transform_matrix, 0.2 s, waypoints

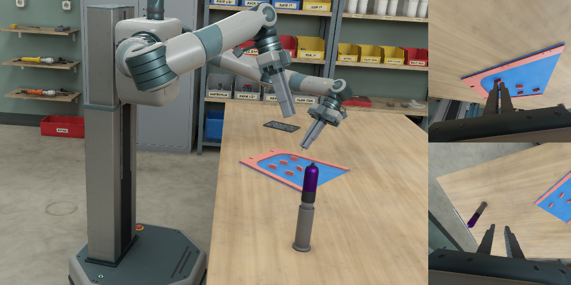R 585 -419 312, 40 -14 -90, 19 98 -6, 27. L 637 77 60, -43 -46 -78, 77 -64 -4, 6. Base. Camera 640 -1650 632, -19 93 -33, 97 22 6
right matrix: -0.895 0.188 0.404 0.585 0.144 0.980 -0.136 -0.419 -0.421 -0.063 -0.905 0.312; gripper: 0.027
left matrix: 0.480 0.766 -0.428 0.637 0.612 -0.642 -0.462 0.077 -0.628 -0.040 -0.777 0.060; gripper: 0.006
base: 0.000 0.000 0.000

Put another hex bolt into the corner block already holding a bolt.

right matrix: -0.896 0.188 0.403 0.585 0.143 0.980 -0.137 -0.419 -0.421 -0.065 -0.905 0.312; gripper: 0.028
left matrix: 0.482 0.766 -0.426 0.636 0.611 -0.642 -0.463 0.076 -0.628 -0.037 -0.777 0.052; gripper: 0.000
